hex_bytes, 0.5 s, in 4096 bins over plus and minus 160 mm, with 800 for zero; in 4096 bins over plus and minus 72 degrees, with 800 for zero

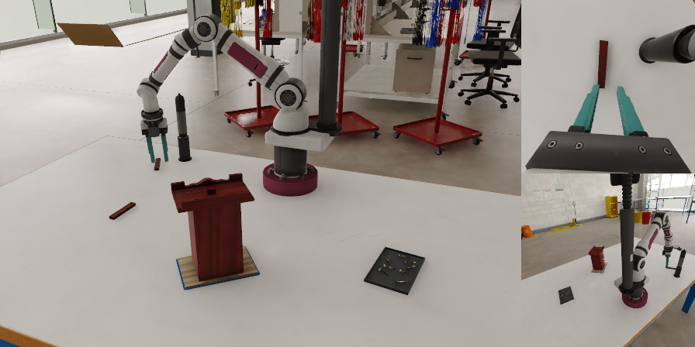R -352 607 1488, 2 99 10, 99 -3 12, 33. Camera 649, -1 41 91, 100 2 0

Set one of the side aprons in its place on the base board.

80876D93881D78B7FFA3B
